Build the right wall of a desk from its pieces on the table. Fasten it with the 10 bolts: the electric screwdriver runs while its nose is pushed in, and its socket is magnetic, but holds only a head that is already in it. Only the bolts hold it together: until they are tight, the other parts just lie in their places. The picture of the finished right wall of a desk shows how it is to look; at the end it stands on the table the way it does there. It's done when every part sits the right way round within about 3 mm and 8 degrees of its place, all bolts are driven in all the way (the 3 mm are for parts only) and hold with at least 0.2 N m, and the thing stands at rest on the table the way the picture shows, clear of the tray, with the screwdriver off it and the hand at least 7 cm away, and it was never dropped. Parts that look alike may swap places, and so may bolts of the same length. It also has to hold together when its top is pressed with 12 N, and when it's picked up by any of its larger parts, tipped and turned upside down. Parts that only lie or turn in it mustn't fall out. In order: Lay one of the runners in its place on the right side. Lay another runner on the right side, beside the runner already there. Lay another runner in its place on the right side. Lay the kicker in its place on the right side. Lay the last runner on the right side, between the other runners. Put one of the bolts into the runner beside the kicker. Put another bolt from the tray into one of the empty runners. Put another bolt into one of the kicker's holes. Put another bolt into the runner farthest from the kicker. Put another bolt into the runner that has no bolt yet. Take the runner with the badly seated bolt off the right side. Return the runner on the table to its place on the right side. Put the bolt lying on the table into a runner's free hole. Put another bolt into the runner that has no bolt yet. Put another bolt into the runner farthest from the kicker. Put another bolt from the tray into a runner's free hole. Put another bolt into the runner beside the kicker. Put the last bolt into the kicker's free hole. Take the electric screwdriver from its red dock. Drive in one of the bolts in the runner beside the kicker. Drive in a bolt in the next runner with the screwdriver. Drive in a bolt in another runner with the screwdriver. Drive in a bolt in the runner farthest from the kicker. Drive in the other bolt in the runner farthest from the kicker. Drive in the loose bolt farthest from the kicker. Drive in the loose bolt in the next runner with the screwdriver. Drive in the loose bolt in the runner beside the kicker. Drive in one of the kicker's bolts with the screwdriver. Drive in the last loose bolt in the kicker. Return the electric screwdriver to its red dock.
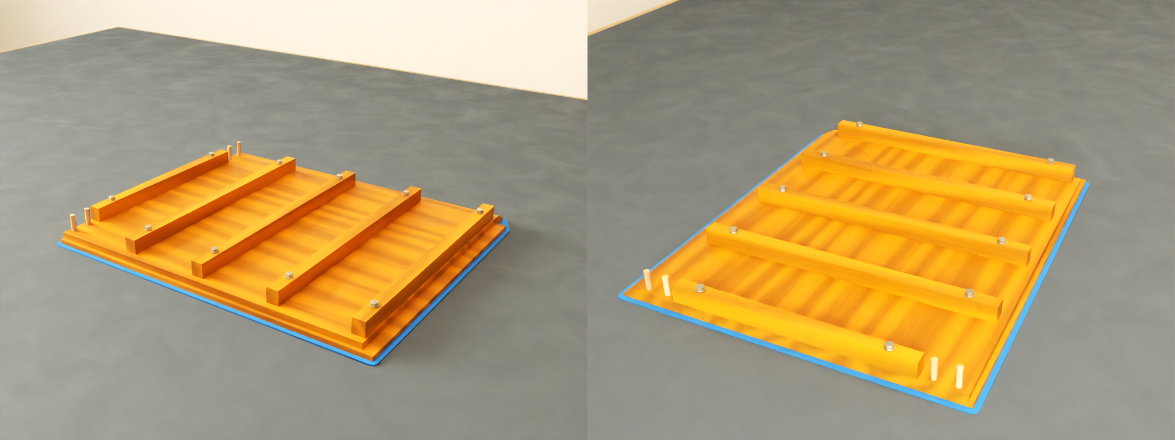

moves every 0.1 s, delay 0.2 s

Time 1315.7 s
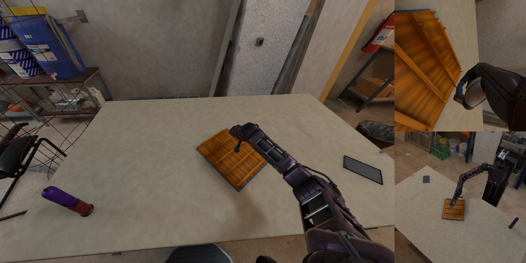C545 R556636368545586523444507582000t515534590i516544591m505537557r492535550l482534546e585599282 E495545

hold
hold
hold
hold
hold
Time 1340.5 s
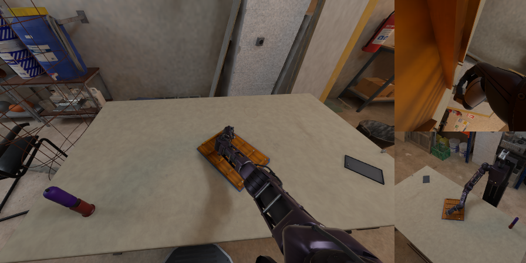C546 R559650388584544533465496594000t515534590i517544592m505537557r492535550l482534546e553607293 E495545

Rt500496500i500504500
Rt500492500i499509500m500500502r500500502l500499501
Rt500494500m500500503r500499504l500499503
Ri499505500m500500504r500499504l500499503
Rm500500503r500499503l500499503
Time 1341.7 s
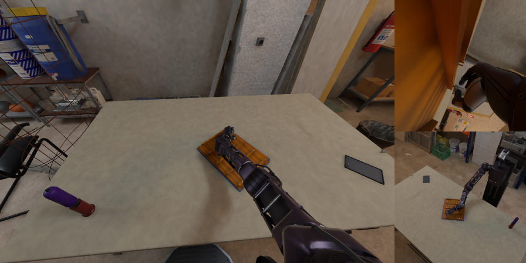C546 R559650388584544533465496593005t515527590i515553592m505536562r492534555l482532550e552607293 E495545

hold
hold
hold
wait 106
R499496499
R500493500
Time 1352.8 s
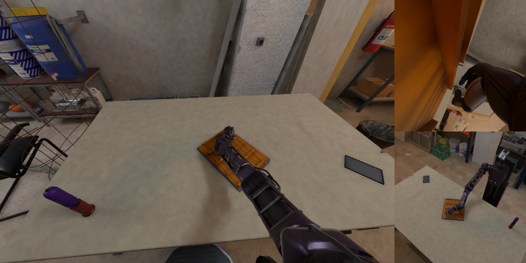C546 R559650388584544533465496594005t515527590i515553592m505536562r492534555l482532550e550609292 E495545

R502489499500502501500
R505486497499504502500
R510486494498507504500
R514487493497511506500
R517490491497514508500
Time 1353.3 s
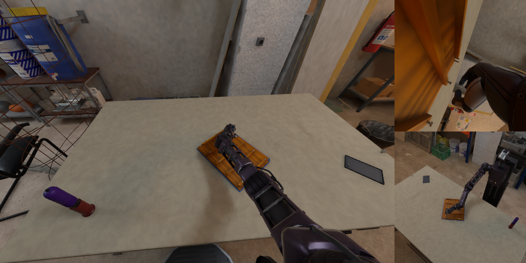C545 R562644387584548526472497596005t515527590i515553592m505536562r492534555l482532550e553609291 E495545

R519492489498515509500t500499501
R520494488498516509500
R520494489498516510500
R520494490499516510500
R520495490499516509500
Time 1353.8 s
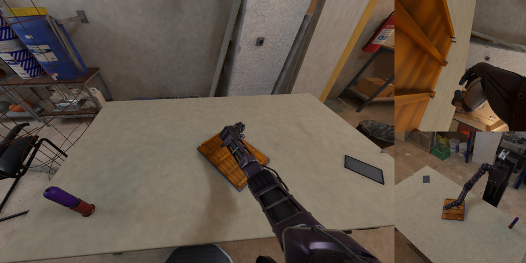C545 R572642381579562503498498600006t515526591i515553592m505536562r492534555l482532550e555607292 E495545

R520495490500516509500
R520495489501516510500
R520495487501516510500
R520495487502516509500
R519496488503516509500
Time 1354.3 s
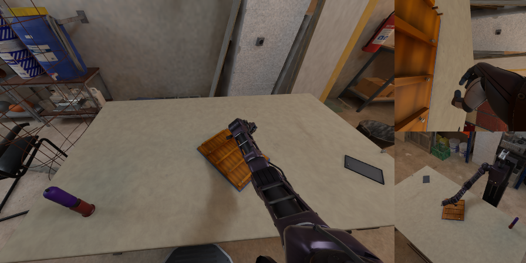C546 R582640375563575482528500596006t515526591i515553592m505536562r492534555l482532550e558605293 E495545

R519496489504516510500
R520496489505516509500e502499500
R520496489506516508500e494503500
R519497488506517508500e490504500
R517497488506516508500e491502501
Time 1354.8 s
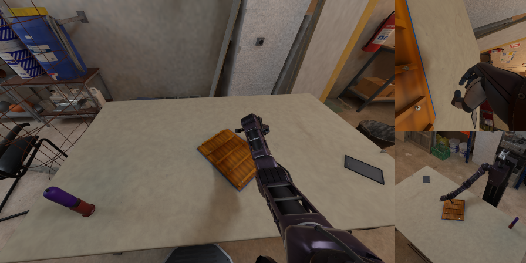C545 R593639369541587473555500583006t515526591i515553592m505536562r492534555l482532550e559604293 E495545

R517497489506516508500
R518498490507516507500e498498502
R518498491507515506500
R514498491506512504500e499500500
R510498493505509503500
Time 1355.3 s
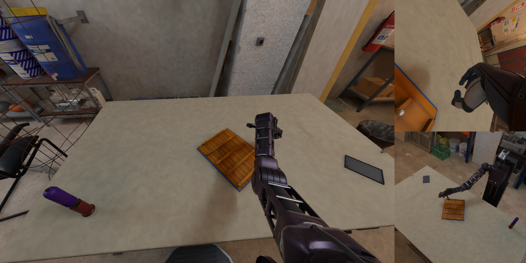C546 R602638363520595475577501564006t515526591i515553592m505536562r492534555l482532550e557604294 E495545

R507498495504506502500
R504498497502504501500e498499501
R501499498
hold
hold
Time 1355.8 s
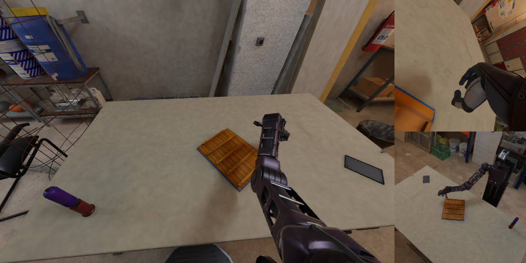C546 R605638361513597479583500555006t515526591i515553592m505536562r492534555l482532550e556604294 E495545

hold
B500499500
B500493500
B500483499
B501472498
B501462498
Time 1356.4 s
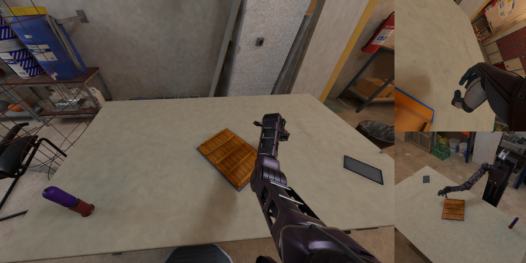C545 R606637361514597478583500555006t515526591i515553592m505536562r492534555l482532550e558604294 E495545

B501453498
B501447497
B501444497
B501443497
B501444497
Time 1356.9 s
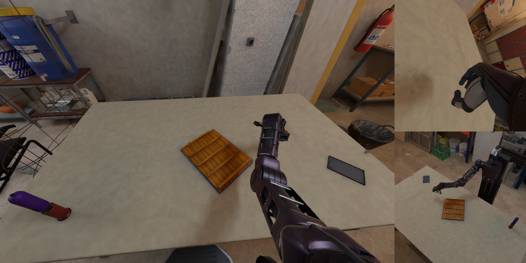C546 R606638361514597478583500555006t515526591i515553592m505536562r492534555l482532550e557604294 E495545

B501449497
B500455497
B500463498
B501473499
B501485499
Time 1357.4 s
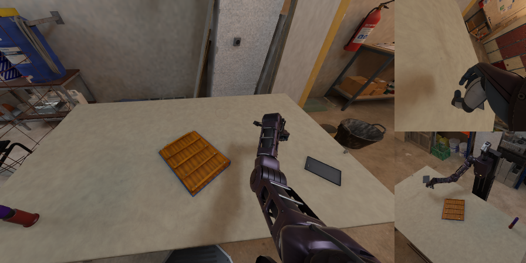C546 R605638361514597478583500555006t515526591i515553592m505536562r492534555l482532550e555604294 E495545

hold
hold
hold
hold
hold
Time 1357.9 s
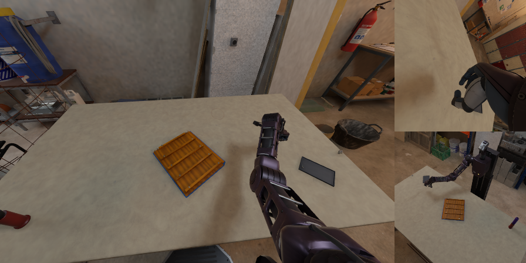C545 R605638361514597478583500555006t515526591i515553592m505536562r492534555l482532550e557604294 E495545

hold
hold
hold
hold
hold
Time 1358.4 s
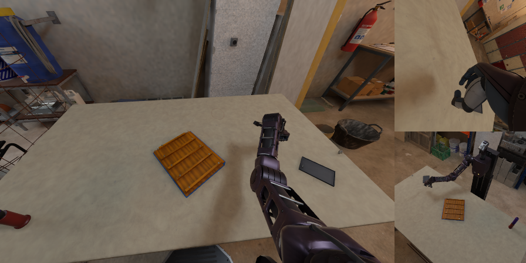C546 R605638361514597478583500555006t515526591i515553592m505536562r492534555l482532550e556604294 E495545

hold
R500499499
R501499498501502501500
R503500497502505501500e497498502
R506500495504509502500
R508501493505512503500
R511501492506515503500e501498502
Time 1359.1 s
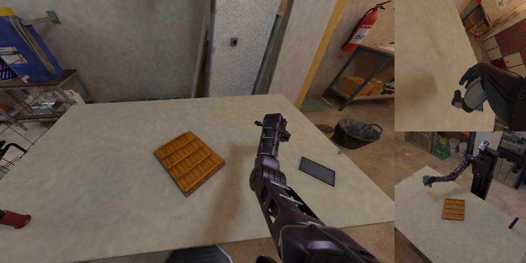C546 R607638360510598480587501549006t515526591i515553592m505536562r492534555l482532550e556604295 E495545

R513501491507517503500e497496504
R513501490508517503500
R513502490507517502500
R514503490507517501500
R514503490508517501500e499497503
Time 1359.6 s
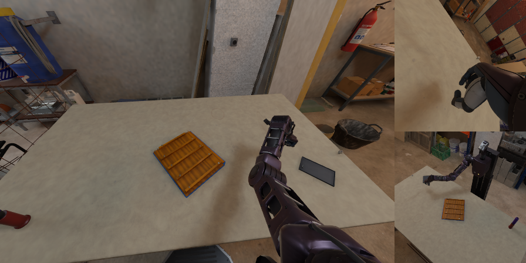C546 R614640356500600492598501521006t515526591i515553592m505536562r492534555l482532550e557603296 E495545

R513502490508517501500
R511502491508517500500
R513503489508517499500
R514504487508518499500
R514504485508518499500
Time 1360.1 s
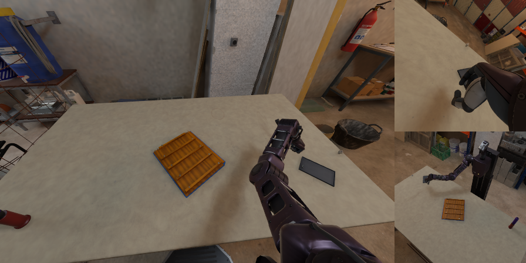C546 R621642352499600507599502489006t515526591i515553592m505536562r492534555l482532550e557602296 E495545

R514504482508517499500e500504497
R515504479507517498500e496503499
R516504477507517497500
R517504477507517496500
R516506478506515497500
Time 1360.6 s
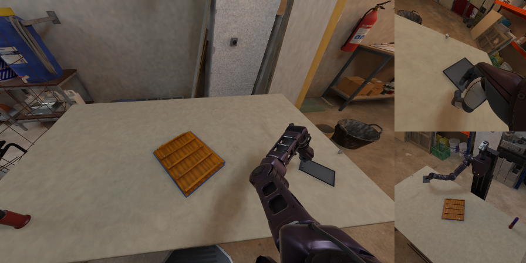C546 R630644342507598521590503457006t515526591i515553592m505536562r492534555l482532550e557604294 E495545

R512510482504512497500
R508514487503509497500
R503517492502506499500
R500516496
R499511498
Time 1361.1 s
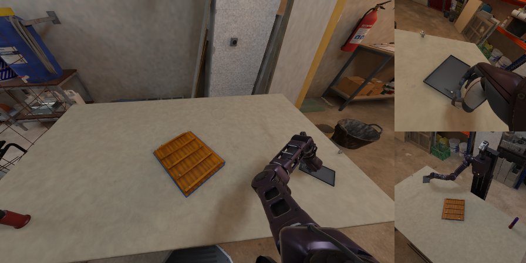C545 R636651334516595526580503440006t515526591i515553592m505536562r492534555l482532550e559607290 E495545

R499507498
hold
hold
hold
hold
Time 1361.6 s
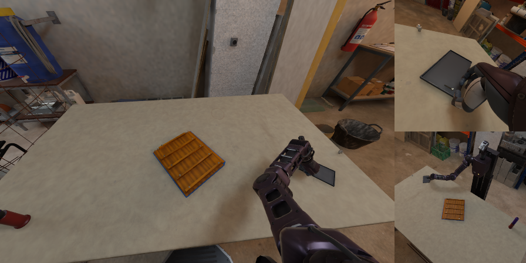C545 R636655334516595526580503440006t515526591i515553592m505536562r492534555l482532550e560608290 E495545

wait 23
R500500500
R501500501
R501500501500501499500
R501501501
R501501502501501500500
R502501503501501500500
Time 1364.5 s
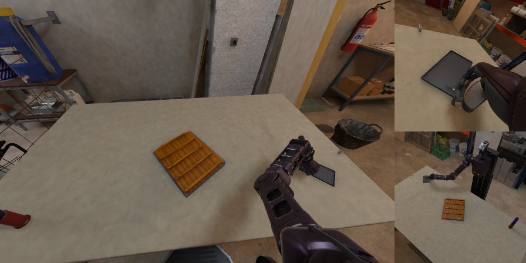C545 R637655334517595526579503439006t515526591i515553592m505536562r492534555l482532550e561607290 E495545

R502502503500502500500
R502501503
R501501502501501500500
R501501502
R501501501500501499500
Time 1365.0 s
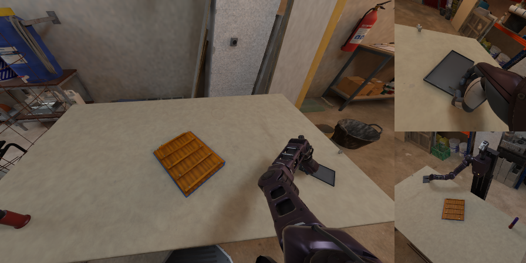C545 R638656336517595526578503437006t515526591i515553592m505536562r492534555l482532550e564605291 E495545

R500502501
R500502501
R499501501
R499500500
hold
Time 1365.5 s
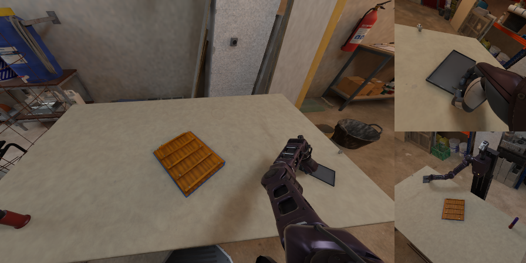C545 R639658337518595526577503436006t515526591i515553592m505536562r492534555l482532550e566603291 E495545

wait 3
R499500499
hold
R499500499i499500500
R499501499t499500500
hold
Rt499500500
R500500499t499503500i500497500
R501500498t500502499i501497499m500500499
R502500497t500505498i501495497m500500497r500500498l500501498
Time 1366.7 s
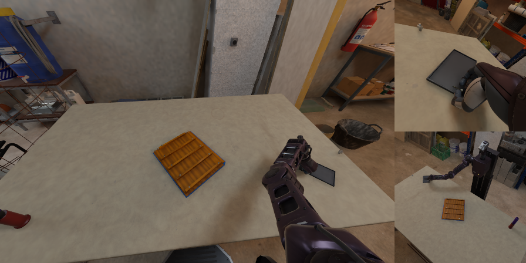C545 R639658337518595526577503437006t515526590i515553592m505536562r492534555l482532550e566603292 E495545

R502500497t500504498i501495497l501500498
R502499497m500500497r500500497l501500498
R502499497i500498500m500500497l501500498
R502500497t500502500i500498500r500500498l500500498
R501500497m500500497r500500498l500500498
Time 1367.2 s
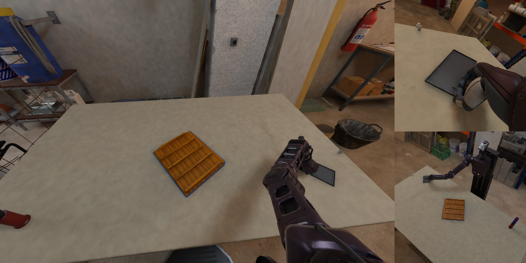C545 R640658336518595526577503437000t515531588i516547589m505536559r492534553l483533548e567604291 E495545

R500501498t499497502i499503502m500500505r500500504l499500503
Rt499496503
Rt499501503i500498502l500500504
hold
Rt500503502
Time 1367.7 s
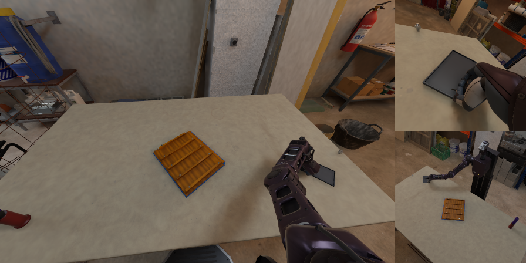C545 R641658336518595526577503436000t515532588i515549591m505536561r492534555l482533549e568604291 E495545

Rt499502501i500496499
R499501499t499498501i500499499
Rt499500500i501496498m500500499r500500499l500500499
Rt500503499i501494497m500500497r500500497l500500498
Rt500503499
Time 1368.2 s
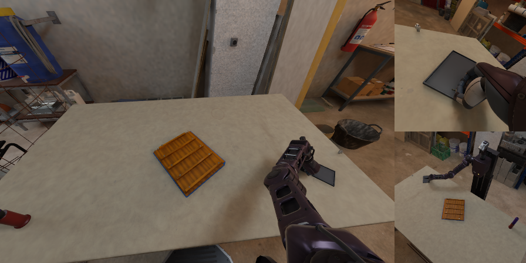C545 R641658336518595526577503437000t515535589i516545592m505536562r492534556l482533550e568604291 E495545

Rm500500497l501500498
Rm500500497r500500498l501500498e508503493
R499500500r500500498
R499498499i501496498m500500497r500500498l500500498
R499495500t500502499r500500498l500500498
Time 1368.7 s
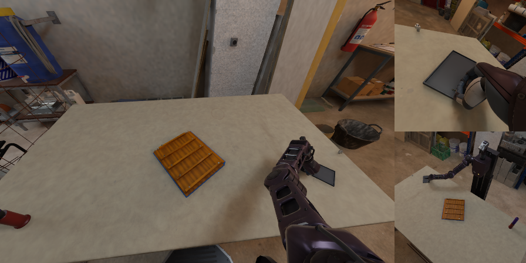C545 R641658336518595526577503436000t515535589i516543592m505536557r492534552l483533547e569604289 E495545

R499491500i501497498m500501498r499500498
R499489500r499501498l500501499
R499490500
R499492500i500497498m500500501l500501500
Rr500501500
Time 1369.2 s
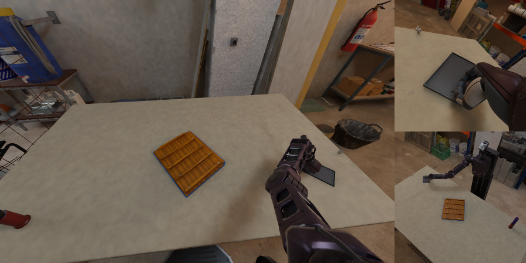C545 R641655336518595526577503436000t515534589i517543592m505537555r491534549l482533545e568605289 E495545

Rt500502499
hold
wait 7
R498499498t500502500i501498499m500500501r500500501l500500501
R497499497t499500500i500501499m500501503r500499503l500499503
R496500496t499496501i499506500m500501504r500500503
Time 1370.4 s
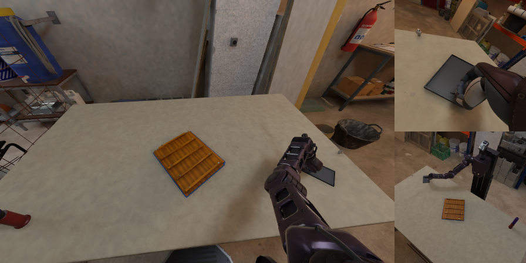C545 R641654336518595526577503437000t515534589i516543592m505537556r492535549l482534545e567605289 E495545

R494500495t499498501i499504500m500500505r500500503l500500503
R493500494t500493501i499507500m500499503r500500502l500500501e489506499
R492501494t500497500i499502500m500499503l500500501
R494501495t500495500i499505500r500500501l500500501e491503501
R495501496t500497500r500500501
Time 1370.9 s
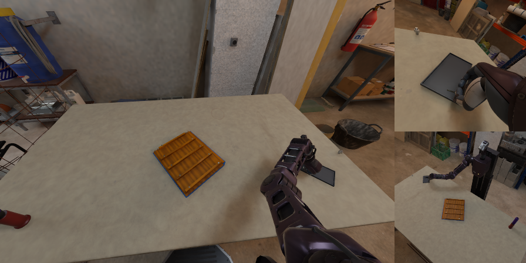C545 R638654334518595526577503437002t514529591i515550591m506537561r492535554l482533548e563608288 E495545

hold
hold
Rr500499501
hold
Rl501499501
hold
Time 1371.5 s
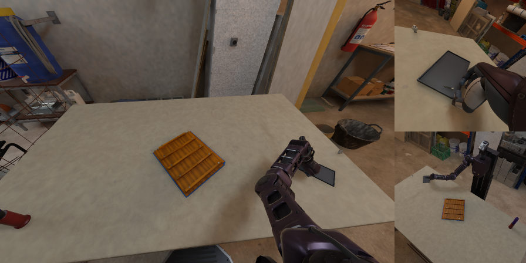C545 R637655333518595526577503437007t514526591i515553592m506537562r492534556l482533550e561609288 E495545

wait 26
R500500500500499500500
R501500500500497500500
R501501501500495500500
R501501502500495500500
R502501502500494499500
R502502502499494499500
R502502503499494499500
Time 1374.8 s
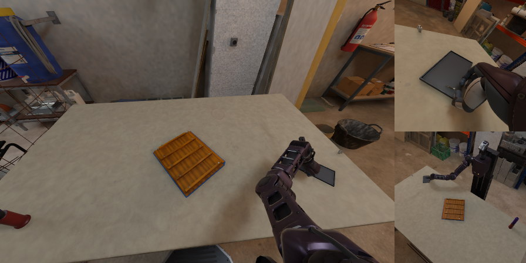C545 R638655334516595527581503442007t514526591i515553592m506537562r492534556l482533550e562609287 E495545

R502501503500494500500
R502501502500495500500
R502501501500496499500
R501502501500497499500
R500503501500498500500
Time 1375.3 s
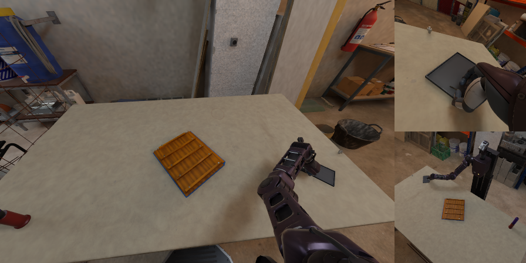C545 R639657335514595528587501451007t514526591i515553592m506537562r492534556l482533550e563610287 E495545

R499502500
R499501500
hold
hold
hold
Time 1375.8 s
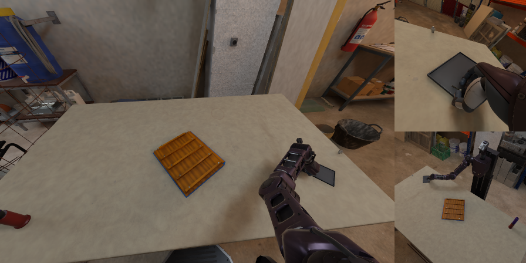C545 R640658336514595528588501453007t514526591i515553592m506537562r492534556l482533550e564609286 E495545

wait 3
R499500499
R499501499
hold
R499501499
Rt500501500i500498500
R500501499i500498499
R502500499t500503499i501496498m500500498r500500498l500500498
R503500498t500504499i501495498m500500497
R503500498r500500497
R501499498t500503499m500500497l501500498
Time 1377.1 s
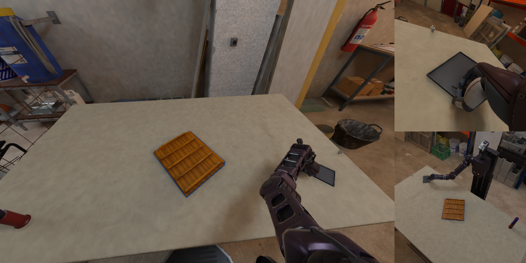C545 R640659336513595528588501453002t515529589i515550590m506537561r492534554l482533549e565609286 E495545

Rt500503499i500498500m500500497r500500498
R499499499i500498500r500500498l501500498
R499500499t500502500m500500497r500500498l500500498
Rt500502500i500498500r500500498l500500498
R499501500t500502500i500498500m500500497r500500498l500500498
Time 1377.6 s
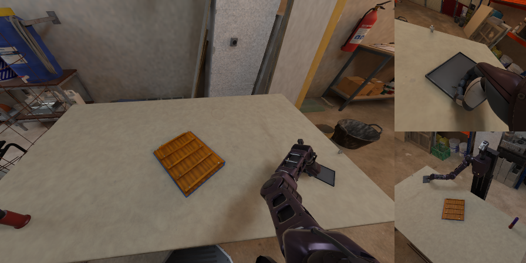C545 R641659335514595528588501453000t515533588i516546590m506537557r492533551l483533546e565609286 E495545

Rt500502500i500497500r500500498
Rt500503499m500501498r500501498l500501499
R500501499l500501499
Rt500504499i500497499
Rr500501499l500501499
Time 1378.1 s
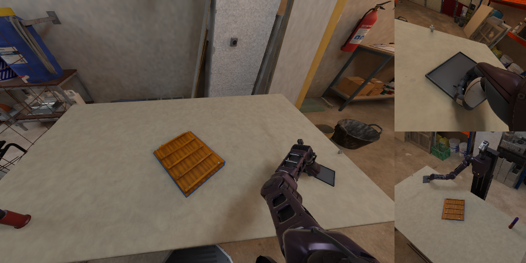C545 R641659335514595528588501453000t515533589i516545591m506537553r492534548l482533544e565609286 E495545

hold
hold
R499501500i501497498r499501499l500501500
Re503501497
R499500500i501497499
R500498499t500503499r500501500
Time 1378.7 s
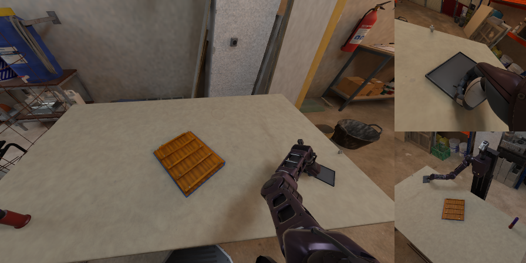C545 R641659335514595528588501453000t515534589i516545591m506538553r492535547l482535543e566609286 E495545

R500496499i500498499m500500501r500500501
R499493500t501502499l500499501
R499491500
R499490500m500500501r500500501
R499491500l501500501
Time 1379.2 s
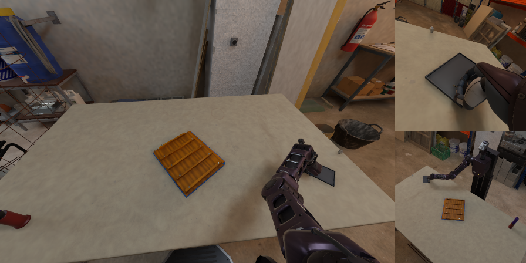C545 R641657335514595528588501453000t515534590i516545591m506538554r491535548l482535544e565610286 E495545

R499494500m500499501r500500501
hold
Rm500500501
hold
hold
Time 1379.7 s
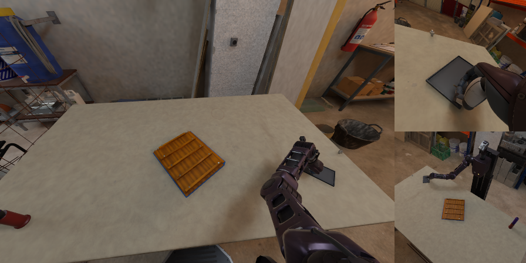C545 R641655336514595528588501453000t515534590i516545591m506537556r491535550l482535545e565609286 E495545

Rr500500501
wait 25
R499498499
R499495499
R498491499500499500500i500498499
R497485500500498500500
R494481502499496500500
R490480505498493501500e490496508
